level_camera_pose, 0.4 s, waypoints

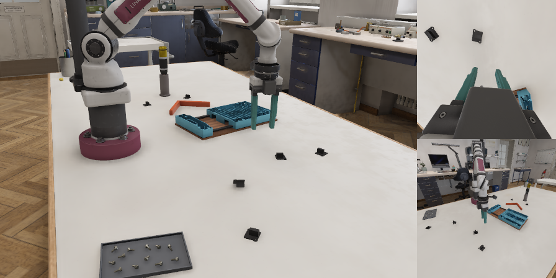R 153 353 975, -1 100 1, -99 -1 -17, 42. Camera 1186, 0 38 93, 100 0 0
R538588494499600501401499483042

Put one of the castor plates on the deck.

R548592477500600500400500495042
